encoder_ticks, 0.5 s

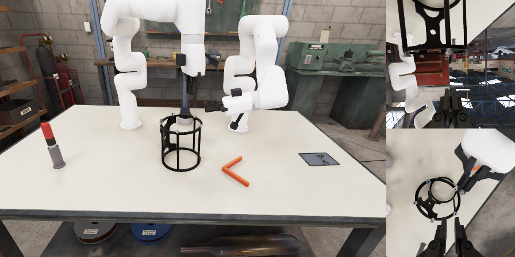R joints 32 9 14 85 -2 86 108, 430 38 355, 0 1 -100, 88 48 0, 13. L joints -13 -6 9 141 80 86 42, 429 115 278, -1 -98 -19, 100 -2 5, 4. Camera 1145 40 559, -89 1 -46, 0 100 3
2411,2156,2212,3014,2024,3025,3273,13,1904,1980,2152,3653,2961,3026,2526,4

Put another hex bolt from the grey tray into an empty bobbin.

2411,2156,2212,3015,2024,3024,3273,13,1956,1983,2201,3656,3053,2969,2557,0
